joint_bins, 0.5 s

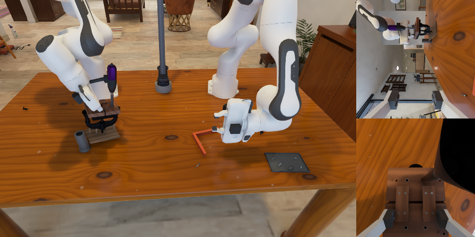R joints 34 -17 -29 162 18 41 -123, 391 -273 177, -15 32 -93, 90 44 1, 65. L joints -3 29 -3 132 85 94 -71, 512 200 151, 0 -100 0, 0 0 -100, 52. Camera 1118 3 669, -78 6 -63, 7 100 1

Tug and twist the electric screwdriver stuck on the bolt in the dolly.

130 124 132 132 129 126 133 174 128 128 128 128 128 128 128 165
